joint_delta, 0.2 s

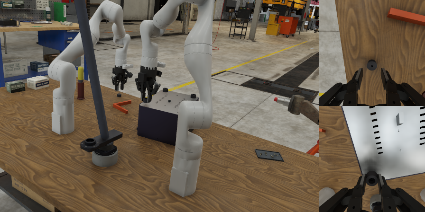R joints 43 25 -20 98 10 59 -66, 296 36 197, 0 0 -100, 0 -100 0, 27. L joints -6 52 20 74 -19 58 119, 622 492 66, 0 0 -100, -100 0 0, 43. Camera -730 -706 627, 79 51 -35, 57 -82 10

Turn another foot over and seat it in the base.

R499499500501499499501488 L500505497503498490500500
